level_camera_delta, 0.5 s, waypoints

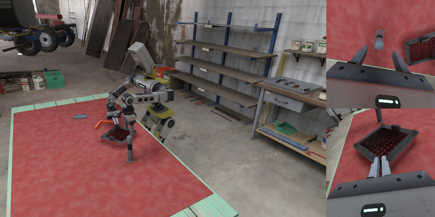R -354 829 1544, 41 41 -82, -90 0 -44, 8. L -191 669 1160, 0 100 0, -53 0 85, 70. Base. Camera 894, 1 40 91, 100 -3 0

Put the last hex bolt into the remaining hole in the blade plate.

R500503500500500500492 L500500500 B500500500
